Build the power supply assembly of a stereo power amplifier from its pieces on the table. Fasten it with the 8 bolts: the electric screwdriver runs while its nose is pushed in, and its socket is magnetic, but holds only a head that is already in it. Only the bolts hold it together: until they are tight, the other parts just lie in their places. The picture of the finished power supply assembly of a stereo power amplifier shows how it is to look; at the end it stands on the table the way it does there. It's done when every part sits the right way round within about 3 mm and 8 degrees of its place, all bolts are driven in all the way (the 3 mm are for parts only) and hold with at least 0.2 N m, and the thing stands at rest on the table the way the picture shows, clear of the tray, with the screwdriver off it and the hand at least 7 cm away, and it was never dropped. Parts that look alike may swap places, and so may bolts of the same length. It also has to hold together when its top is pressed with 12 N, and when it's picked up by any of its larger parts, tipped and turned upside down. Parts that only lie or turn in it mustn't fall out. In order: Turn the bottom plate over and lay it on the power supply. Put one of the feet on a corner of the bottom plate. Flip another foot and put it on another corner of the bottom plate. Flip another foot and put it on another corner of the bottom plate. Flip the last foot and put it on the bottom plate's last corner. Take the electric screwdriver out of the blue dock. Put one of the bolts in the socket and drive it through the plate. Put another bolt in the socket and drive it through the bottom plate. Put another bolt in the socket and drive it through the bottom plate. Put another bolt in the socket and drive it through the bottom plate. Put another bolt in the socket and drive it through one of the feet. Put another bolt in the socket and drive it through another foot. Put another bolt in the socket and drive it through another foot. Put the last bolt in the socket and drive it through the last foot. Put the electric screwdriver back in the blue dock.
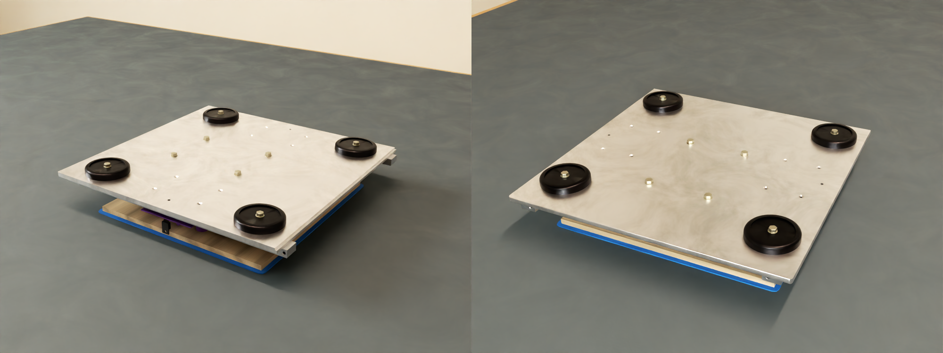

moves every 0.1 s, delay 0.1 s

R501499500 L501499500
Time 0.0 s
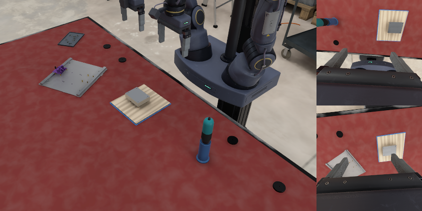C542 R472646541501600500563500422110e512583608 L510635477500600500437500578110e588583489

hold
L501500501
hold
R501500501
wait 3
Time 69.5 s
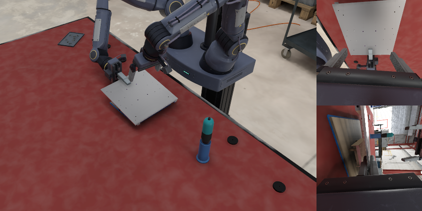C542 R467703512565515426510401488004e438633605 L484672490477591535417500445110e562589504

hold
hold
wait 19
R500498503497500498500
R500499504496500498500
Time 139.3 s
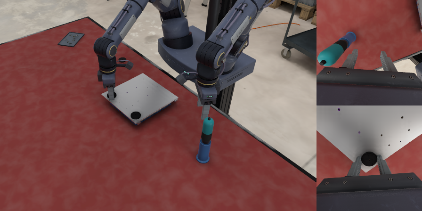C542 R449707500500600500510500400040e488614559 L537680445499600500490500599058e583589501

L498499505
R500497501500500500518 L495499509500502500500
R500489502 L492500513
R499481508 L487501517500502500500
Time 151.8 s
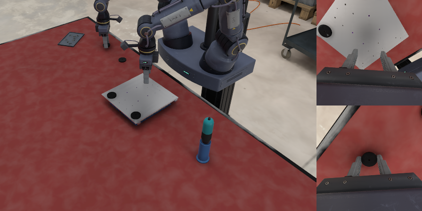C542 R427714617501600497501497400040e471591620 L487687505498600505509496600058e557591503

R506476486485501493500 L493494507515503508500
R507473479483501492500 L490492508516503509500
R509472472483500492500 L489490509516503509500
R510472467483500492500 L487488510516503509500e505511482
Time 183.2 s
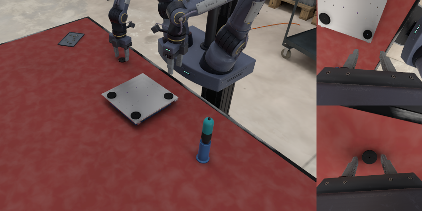C542 R451715584501600501582500442058e475589616 L514672498500600500555500584054e587585511

R501506501
hold
hold
R500499501500500500460
R500499501500500500460
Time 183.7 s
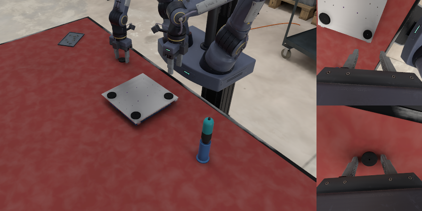C542 R452717584500600501582500442058e474590614 L514672498500600500555500584054e587584512

R501499500499500500460
hold
R501500501500500500460
R500500501500500500490
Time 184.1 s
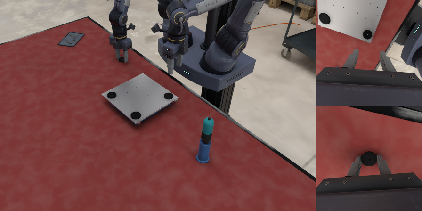C542 R452717584501600500582500442040e474590614 L515672498500600500555500584054e587584512

R500498501500500500490 L501500501501500500504
R501493500499500500490 L500500502502500502500
R503486499498501498500 L499499503504499505500
R505481497494503494500 L498497505508499508500
R506478494490504490500 L495495507511500510500
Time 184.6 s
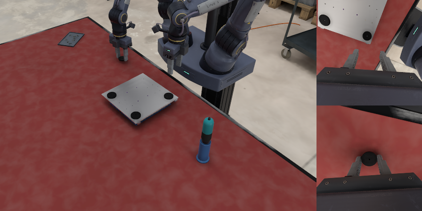C542 R452714584502600499581498442040e475588617 L514672499497600503554499584058e588584512

R507475490488504488500 L493492509512499512500
R508472485488504487500 L492489510513499513500
R510469481488505486500 L490487512514499513500
R512467479487505486500 L488487513514499513500
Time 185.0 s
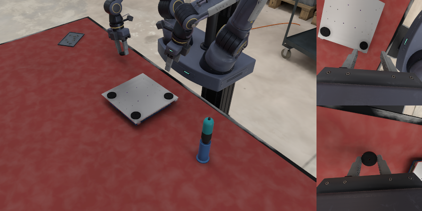C542 R455703579518597482575475439040e478587629 L511669503480596521554493584058e592584515

R514465478487504485500 L487486514514499513500
R515464477488504485500 L487486515513500513500
R516463475489504485500 L486485517514500513500
R516464475489504486500 L486484518514499512500
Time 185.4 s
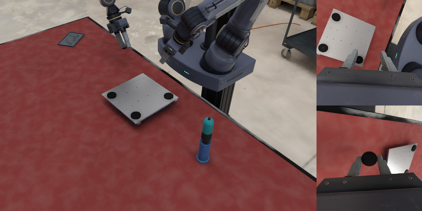C542 R460688569536586463562448441040e480587634 L505663508462584539555487582058e593584516

R516464473489504485500 L486483518514499512500
R517464472489504485500 L486483518514500513500
R518464472489504484500 L486484517514500513500
R519464472489503484500 L485484517514500513500
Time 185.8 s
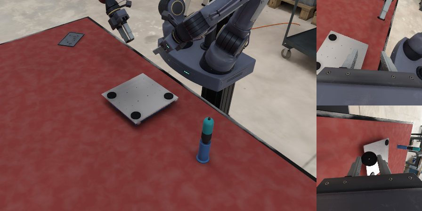C542 R467672557551569448545428448040e481586634 L498656516447565555558480579058e593584516

R516465475489503484500 L484484517514500513500
R513466478489503484500 L485486518514499512500
R512468480490502484500 L486487518514499512500
R512470482490502484500 L486488517514500513500
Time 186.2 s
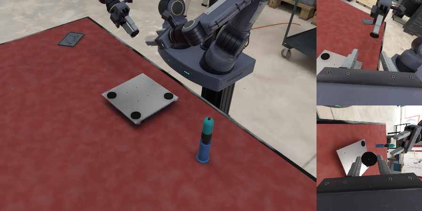C542 R474657546562546436524412459040e480587634 L491649523437541566561475575058e590585512

R510474485490502484500 L487489515514500513500
R508479488490501484500 L489491513513500512500e490510477
R505484492491501485500 L491492511512500511500
R503489495492501488500 L494493508511500509500
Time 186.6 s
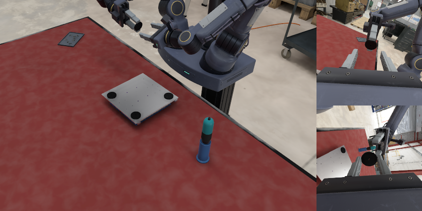C542 R478645539568520430500404473040e476588632 L485644530431514571566472569058e586588503

R502493497494500491500 L496495506508500507500
R502497499496500494500 L498497504505500505500
hold
hold
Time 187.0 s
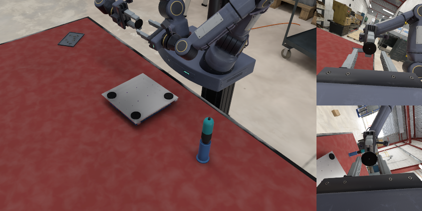C542 R479642537569503428486403482040e472591630 L483642532431498572569471566058e582592497

L501499501
hold
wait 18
L500499502
L497499505501499500500
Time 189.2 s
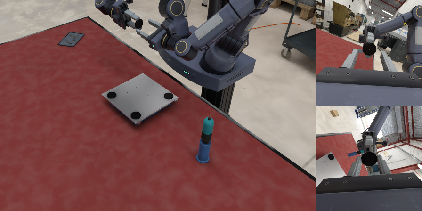C542 R479642537569503428485403482040e472591630 L483642532431497572570471566058e582592496

L494498508
L492498510500499500500
L492499510
L495500508
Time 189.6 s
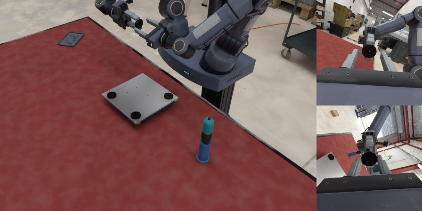C542 R479642537569503428485403482040e472591630 L480642535430497571569470566058e580592496

L497500504
L499499502
hold
hold
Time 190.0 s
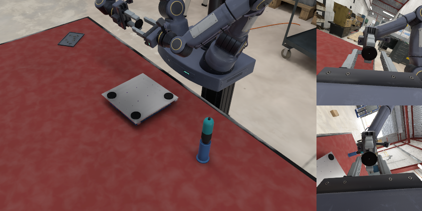C542 R479642537569503428485403482040e472591630 L478642537430497571569470566058e579593495

L501499501500500500460
L501499501500500500460
L501500501500500500460
hold
L501500500500500500460
L501499500500500501460
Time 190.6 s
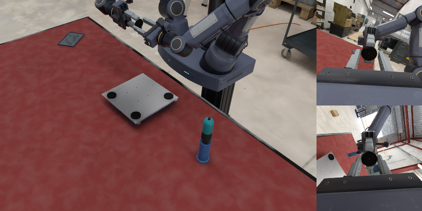C542 R479642537569503428485403482040e472591630 L478642538430497571568470567041e579593495

hold
hold
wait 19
R500500501500500500518
hold
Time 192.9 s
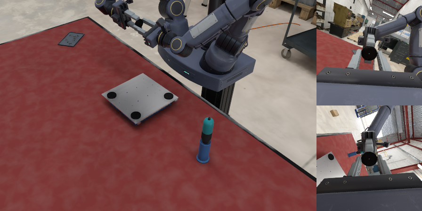C542 R479642537569503428485403482040e472591630 L478642537430496571569470566040e579593495

hold
R501499501
hold
hold
R499499503 L502499500499500499500
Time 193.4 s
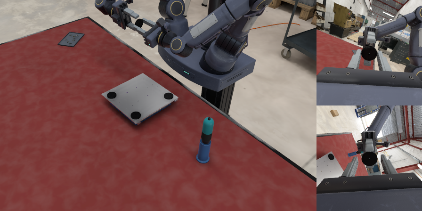C542 R478642537569503428485403482058e472591630 L478642537430496571569471567040e579593495

R493499508 L504499497498500498500
R486500515 L505500496495500497500
R478501523502500503500 L505500496491500494500
R475502525504499507500 L504501497488501491500
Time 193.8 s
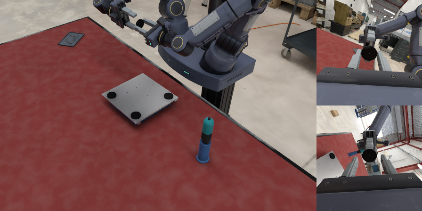C542 R475642540569503428485403482058e472591631 L479642536430501571568471568040e581591498

R478504522506499511500 L504502497486501490500
R481505517508499515500 L502505496485501490500
R482506516509499517500 L502506497485501490500
R482507515509498516500 L502508497485501490500
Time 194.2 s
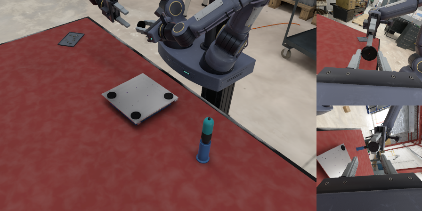C542 R465644550568520430501404474058e475590634 L481643534433525569565476572040e585587506

R482508515510498516500 L502510498485501490500
R481508516510498516500 L501513498485501490500
R481508516509497516500 L502516498485501489500
R481508516509497516500 L501518498485501489500
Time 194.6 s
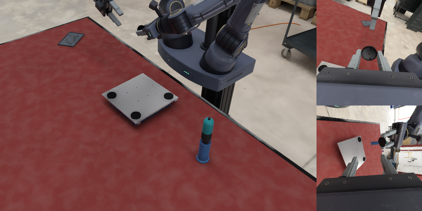C542 R456648557562546436525412460058e478588635 L481648533440550562563483576040e586585510

R481508516510497516500 L500522499485502489500
R481507515510497515500 L500525499486502489500
R482507514510496515500 L500528500486502489500
R482507515510496515500 L500530500485503490500
